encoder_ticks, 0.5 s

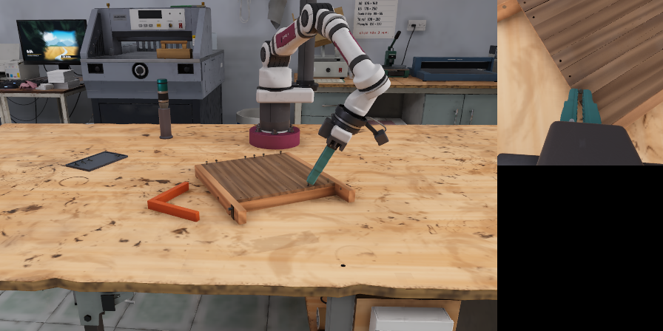R joints -20 64 58 -49 90 102, 474 76 54, -13 -43 -89, -98 19 5, 6. Camera 1349 -32 384, -94 -4 -33, -4 100 -1
1824,2778,2705,1496,3076,3210,6

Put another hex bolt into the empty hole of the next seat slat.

1826,2782,2705,1497,3071,3213,5
